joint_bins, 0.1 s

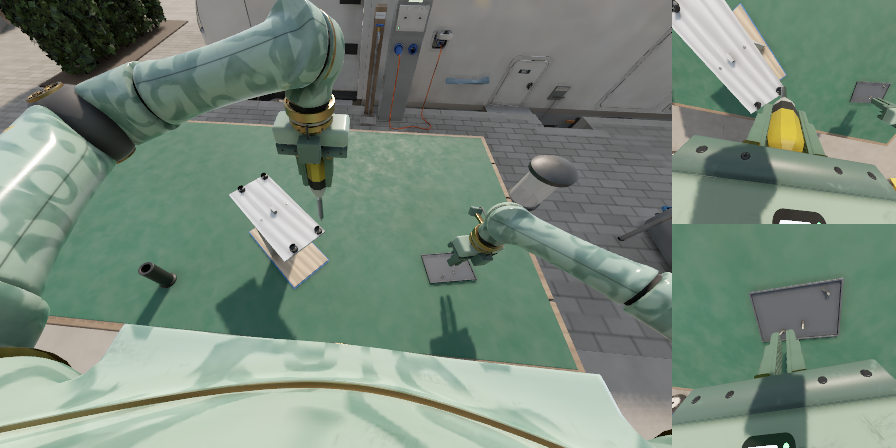R joints 40 54 -63 95 88 -83 46, 407 -309 75, 0 10 -99, 25 -96 -10, 8. L joints 87 24 -75 106 134 -130 127, 417 71 363, 0 0 -100, 1 -100 0, 33. Torso joints 413. Base. Head 5 57. Camera 112 7 677, 54 5 -84, 9 -100 0

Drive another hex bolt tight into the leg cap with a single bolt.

128 126 127 122 125 128 133 21 128 128 128 128 128 128 128 0 128 128 128 128 128 128
